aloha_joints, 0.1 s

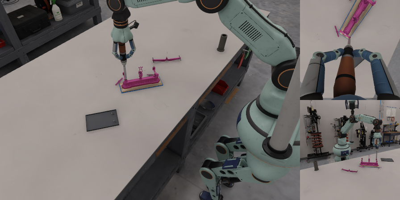R joints -16 41 58 -2 71 -130, 601 178 229, 2 2 -100, -84 55 -1, 22, tips 0 -25 145, 14 7 144, -15 7 144. Torso joints 253. Base. Camera -13 787 836, 42 -55 -73, -80 -60 -1
[-0.284, 0.714, 1.019, -0.035, 1.233, -2.270, 0.16, 0.000, -0.025, 0.145, 0.014, 0.007, 0.144, -0.015, 0.007, 0.144, 0.253, 0.000, 0.000, 0.000]

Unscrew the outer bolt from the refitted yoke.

[-0.288, 0.712, 1.013, -0.041, 1.240, -2.004, 0.06, -0.002, 0.005, 0.129, -0.004, -0.007, 0.131, 0.013, -0.019, 0.117, 0.253, 0.000, 0.000, 0.000]
